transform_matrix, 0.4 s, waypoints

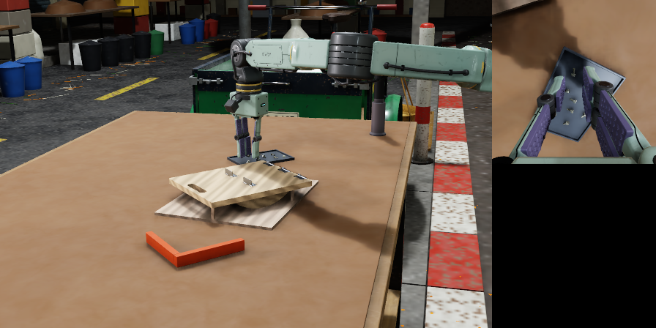R 838 -86 36, 0 0 -100, 93 -36 0, 22. Base. Camera 386 1511 483, 27 -92 -28, -96 -27 -2
matrix: 0.360 0.933 0.002 0.838 0.933 -0.360 0.004 -0.086 0.005 0.000 -1.000 0.036; gripper: 0.022
base: 0.000 0.000 0.000

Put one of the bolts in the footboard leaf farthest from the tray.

matrix: 0.430 0.903 0.002 0.838 0.903 -0.430 0.004 -0.086 0.005 0.000 -1.000 0.033; gripper: 0.012
